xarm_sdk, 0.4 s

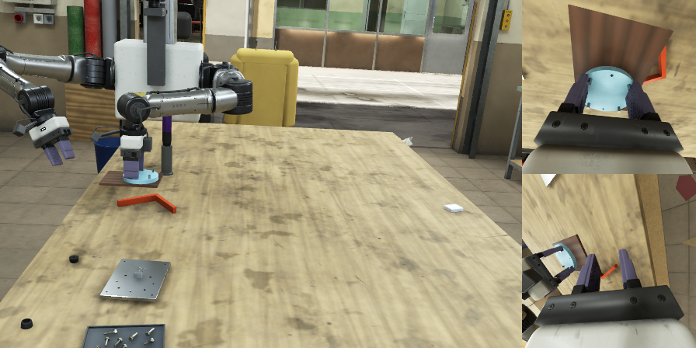R 589 -190 178, 31 45 -83, -17 -84 -52, 32. L 594 5 154, 1 0 -100, -100 2 -1, 61. Base. Camera 2062 263 633, -95 6 -31, 4 100 6
right.set_servo_cartesian([588.7, -189.6, 177.9, -148.1, -10.7, -17.8])
right.set_gripper_position(290)
left.set_servo_cartesian([594.0, 5.0, 154.3, -179.5, -0.1, -91.0])
left.set_gripper_position(551)
base.move(0.0, 0.0, 0.0)

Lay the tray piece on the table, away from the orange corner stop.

right.set_servo_cartesian([587.8, -180.4, 126.0, -120.6, -9.4, -29.0])
left.set_servo_cartesian([590.4, 3.8, 155.2, -179.4, 0.0, -90.1])
left.set_gripper_position(462)
